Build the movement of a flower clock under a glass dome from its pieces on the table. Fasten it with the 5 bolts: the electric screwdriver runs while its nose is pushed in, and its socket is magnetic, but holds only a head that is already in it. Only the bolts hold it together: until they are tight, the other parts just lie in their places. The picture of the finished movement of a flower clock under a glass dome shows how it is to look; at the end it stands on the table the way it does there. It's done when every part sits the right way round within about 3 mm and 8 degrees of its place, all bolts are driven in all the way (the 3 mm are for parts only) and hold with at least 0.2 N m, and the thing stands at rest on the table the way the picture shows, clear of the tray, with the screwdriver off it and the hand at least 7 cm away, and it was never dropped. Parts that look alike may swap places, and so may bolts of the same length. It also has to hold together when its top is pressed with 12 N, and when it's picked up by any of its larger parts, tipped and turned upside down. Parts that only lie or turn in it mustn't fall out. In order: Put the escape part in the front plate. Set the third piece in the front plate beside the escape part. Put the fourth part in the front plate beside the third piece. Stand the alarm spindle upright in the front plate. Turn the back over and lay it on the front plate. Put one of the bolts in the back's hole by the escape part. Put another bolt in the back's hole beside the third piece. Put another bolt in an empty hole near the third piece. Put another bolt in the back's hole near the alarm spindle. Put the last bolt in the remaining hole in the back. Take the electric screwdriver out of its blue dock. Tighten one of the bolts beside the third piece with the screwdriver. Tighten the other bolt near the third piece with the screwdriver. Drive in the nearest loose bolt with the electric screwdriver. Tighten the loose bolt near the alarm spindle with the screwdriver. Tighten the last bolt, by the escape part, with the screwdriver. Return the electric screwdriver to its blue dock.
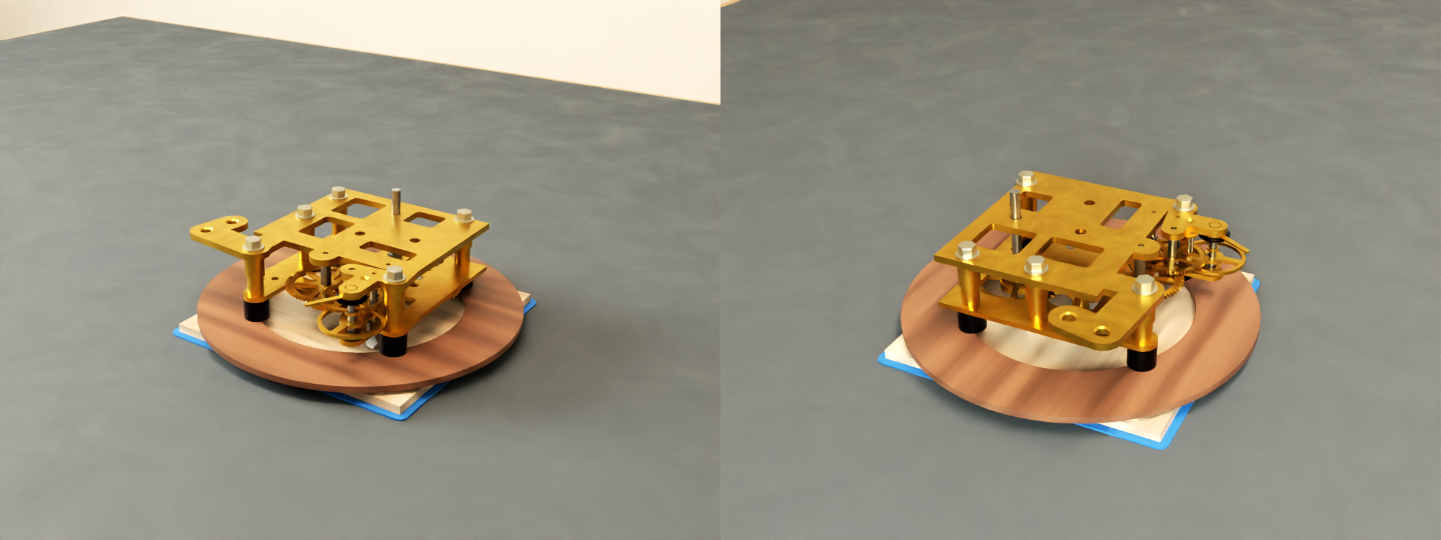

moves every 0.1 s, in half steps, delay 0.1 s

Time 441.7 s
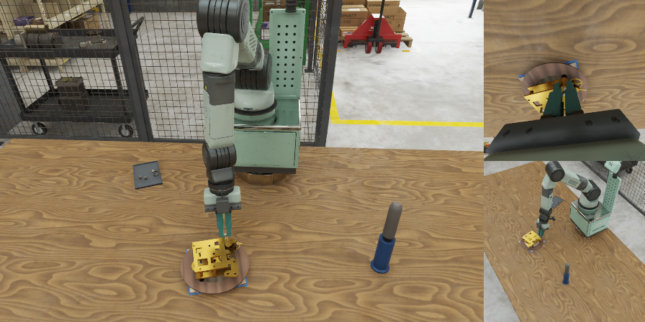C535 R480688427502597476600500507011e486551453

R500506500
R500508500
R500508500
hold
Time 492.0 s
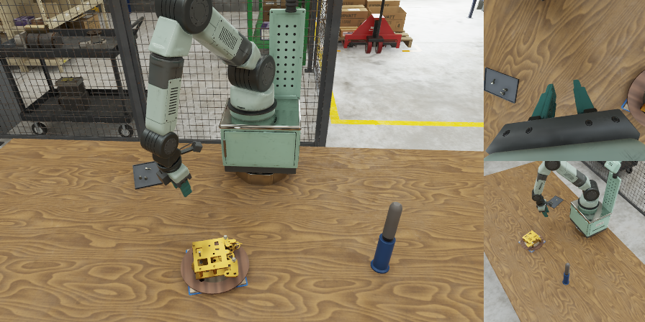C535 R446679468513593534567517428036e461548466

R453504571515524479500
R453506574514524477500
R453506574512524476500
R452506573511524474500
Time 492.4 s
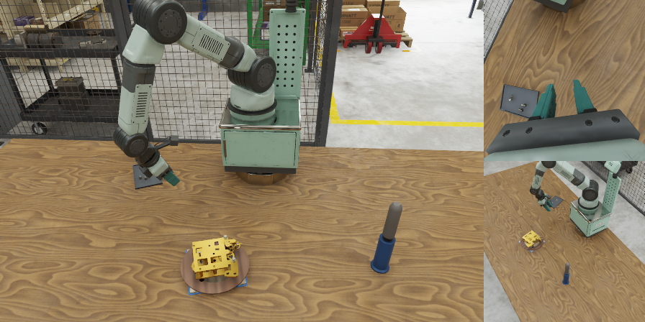C535 R434680486537584540554515418036e442558475

R453506569509524473500
R452506567508524474500
R452506567505524474500
R450508569504526473500
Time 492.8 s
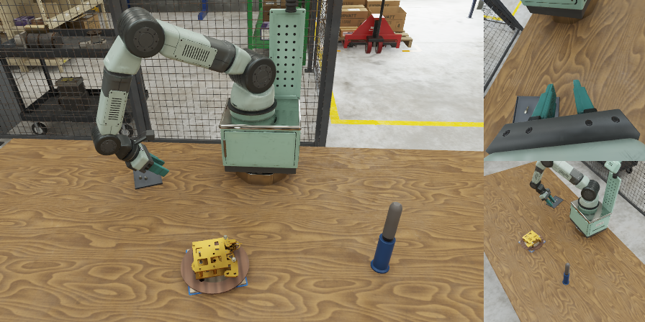C535 R424681500559572536542512410036e427570486

R453508566501524473500
R452510567501524473500
R453510563500524475500
R456512560498524476500
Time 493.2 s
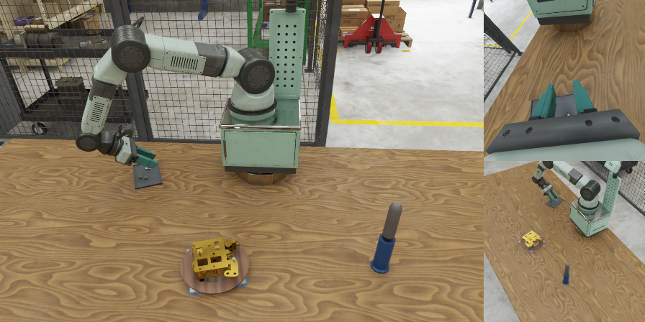C535 R414683514577558525526506404036e416586500

R460516553497520480500
R468522539497516483500
R476528530498512487500
R485528519498508493500
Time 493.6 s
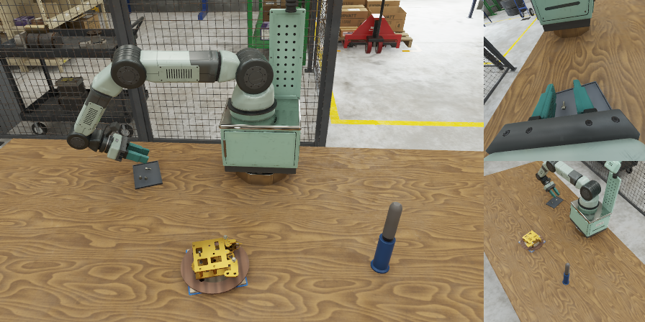C535 R406687524588547512513501401036e411603512

R493526507
R499522501
R499516499
R499508499
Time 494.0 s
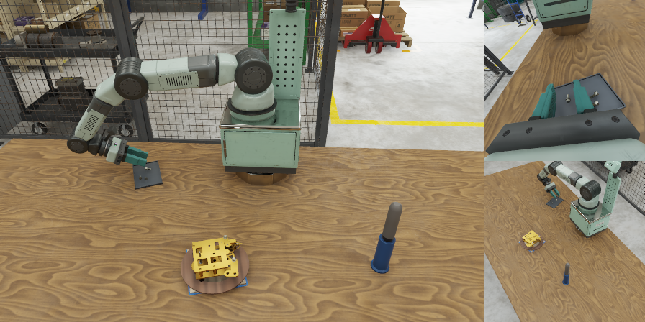C535 R404692526589545510511500401036e411609514

hold
R500502500
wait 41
R500500500500500500484
R501504499
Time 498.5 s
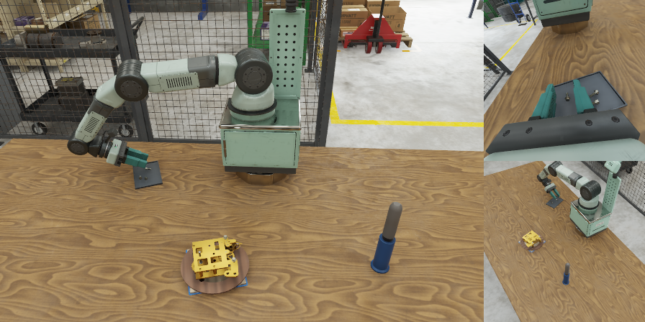C535 R404693525589545510511500401036e411609514

R501510499
R500516500
R500520500499502499500
R500520500
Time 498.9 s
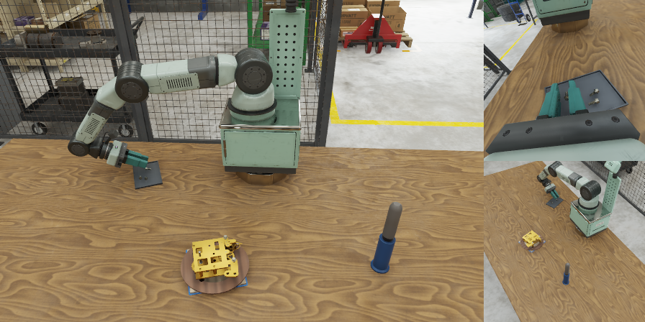C535 R404694525589545510511500401020e411611514

R500516500500500500500
R500512500
R500508500
R500506500
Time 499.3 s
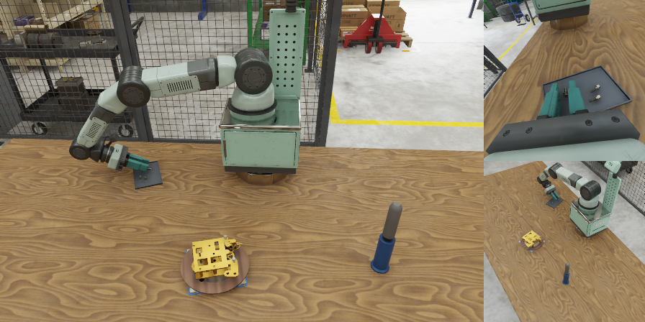C535 R404698525589545509510500401020e411615515

R500504500
hold
R500500500500500500480
hold
hold
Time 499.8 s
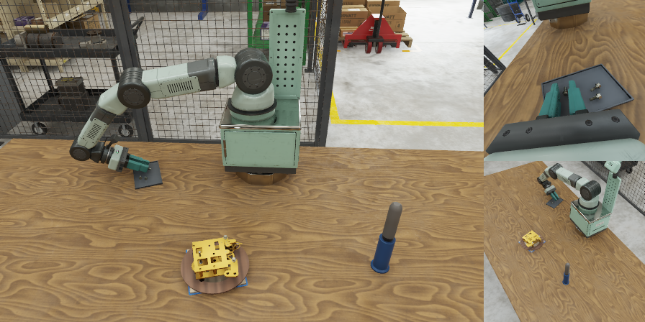C535 R404699525589545509510500401020e411616515

hold
hold
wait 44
R500492500
R501480499
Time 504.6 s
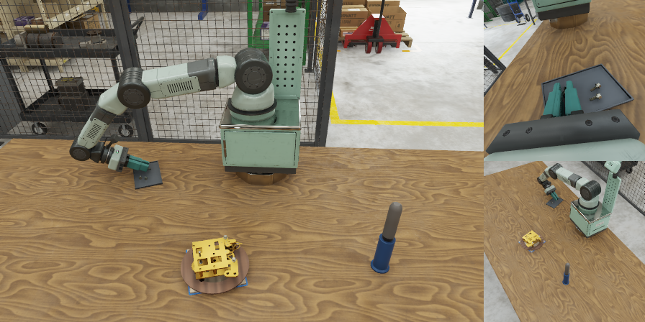C535 R404699525589545509510500401011e411615515

R500464497
R498454490503502503500
R494454469510504507500
R489458445514506511500
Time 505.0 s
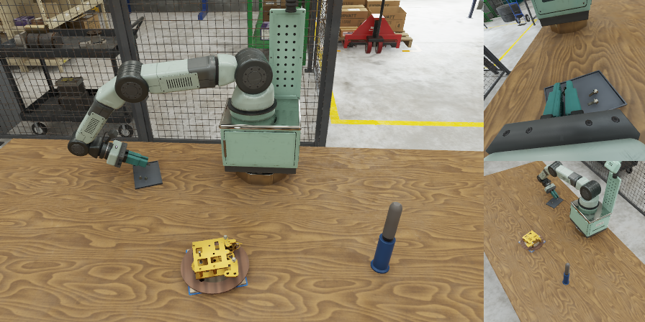C535 R404692524588546509510501400011e411608514

R485466424520508517500
R483474411523512519500
R487482404523514522500
R493486401523514522500
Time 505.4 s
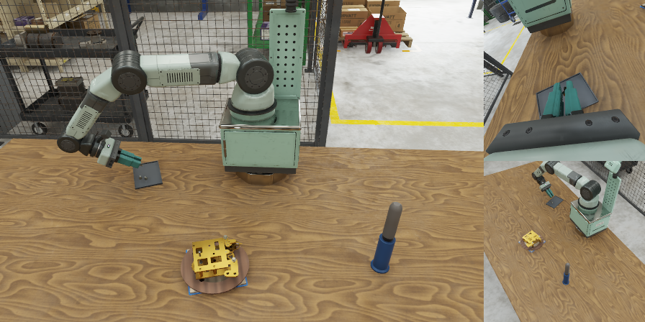C535 R401685508583555511502517401011e414596500

R500488402523514522500
R504488404523516522500
R508488405522516524500
R513490409520516522500
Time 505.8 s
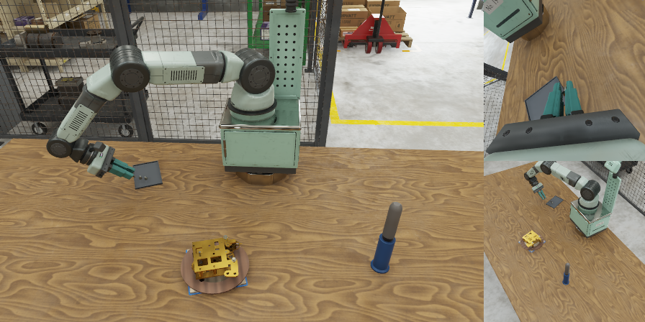C535 R401682487574566513487533406011e420589486

R517492408520518522500
R520492408520518522500
R527492406519518524500
R531492413517518522500
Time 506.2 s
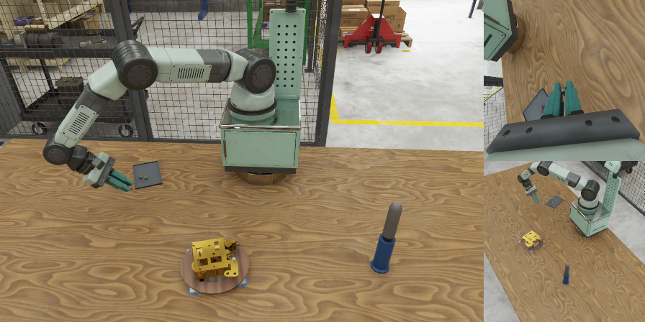C535 R404680470565574514472542414011e426584477

R537490410517520522500
R538492417516520524500
R543492419516520524500
R545494419516522524500
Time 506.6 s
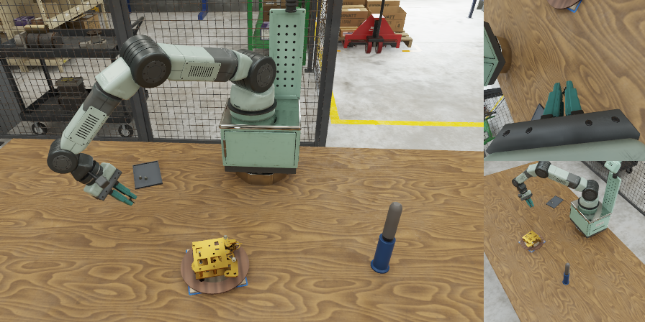C535 R413679450553583516451546426011e441576462

R550494420515522525500
R555492423515522525500
R558492426513522524500
R564496428513522524500
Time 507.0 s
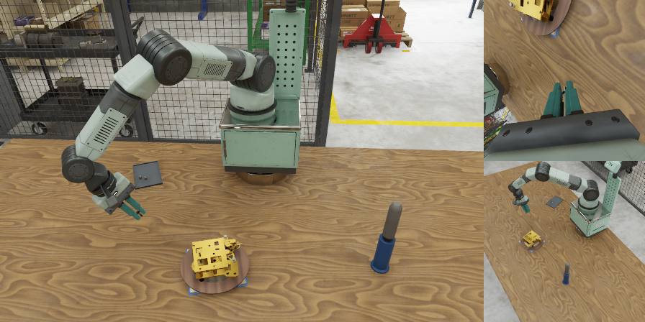C535 R424677434540590518432543440011e456571452

R567496431510522524500
R570494434510522524500
R570494437509524525500
R573496439509524525500
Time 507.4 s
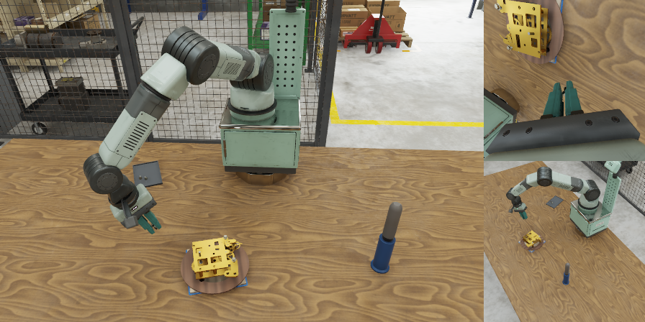C535 R438676419527594520417534456011e474568445

R575496445507524524500
R577498449507524524500
R583500452506524525500
R583502458505522524500
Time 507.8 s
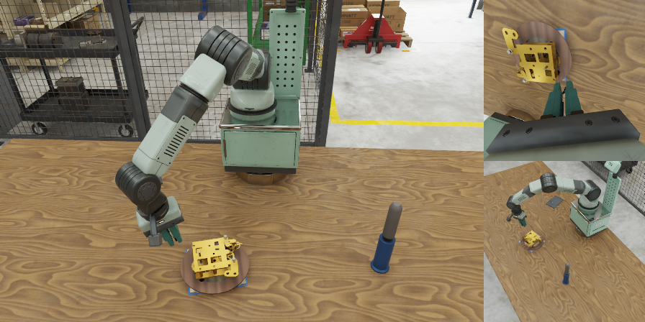C535 R453676408514597522406520473011e493568441

R580504463503522523500
R572510469502520521500
R559522474503516517500
R541532481502512513500
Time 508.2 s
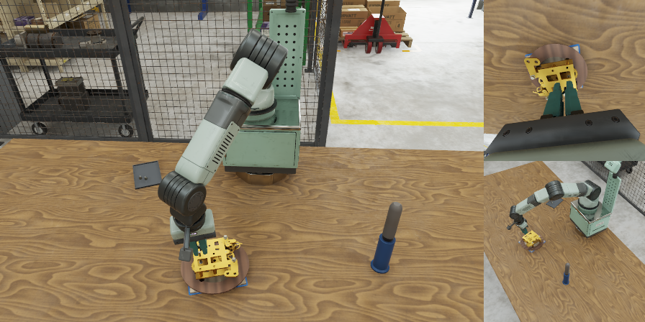C535 R468676401503597523401506487011e506570439

R522536488502508507500
R508532497
R501526499
R500518497
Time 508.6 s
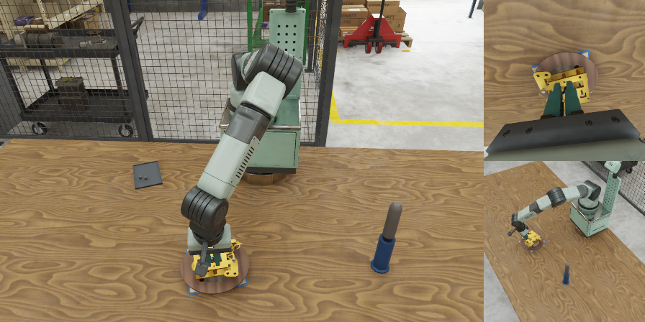C535 R474684399498597524400500493011e512577437

R501512499
R501508501
hold
hold
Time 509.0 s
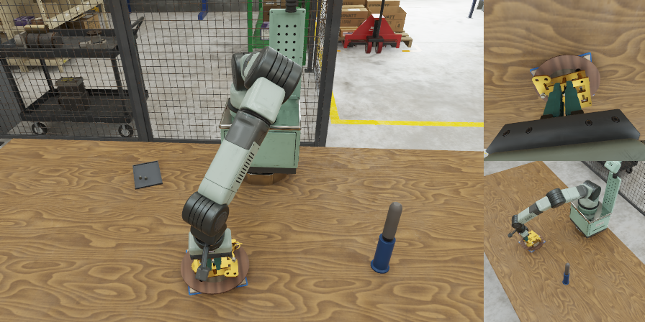C535 R474686398499597524400500493011e512578437

hold
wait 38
R499502499
hold
R500504500
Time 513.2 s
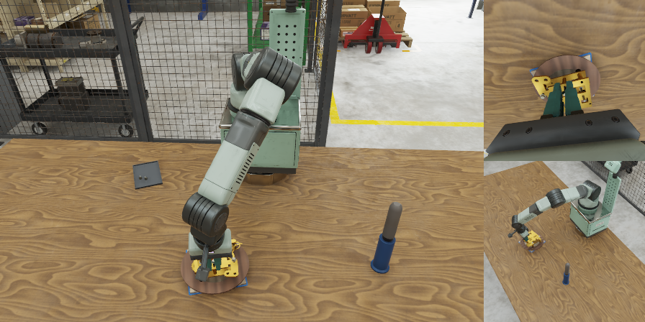C535 R474687398499597524400500493011e511579436

hold
hold
R500502500
R500504500
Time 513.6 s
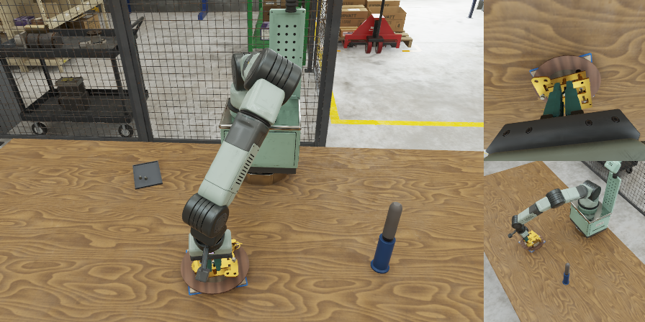C535 R474687398499597524400500493011e512579436

hold
R500504500
R500504500
R500506500
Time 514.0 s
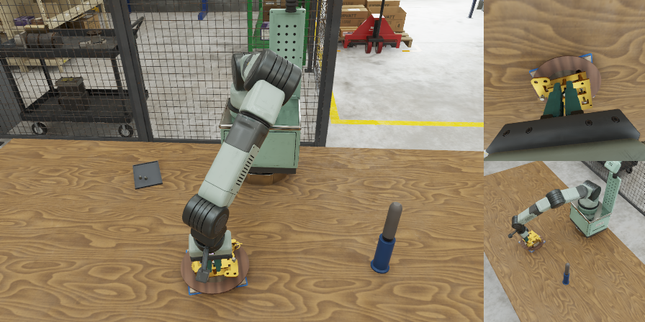C535 R474688398499597524400500493011e511580436

R500506500
R500506500
R500506500
R500506500
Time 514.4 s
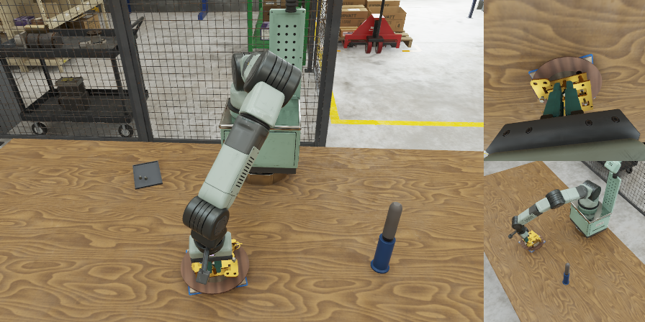C535 R474689399499597524400500493011e511580436

hold
hold
hold
hold
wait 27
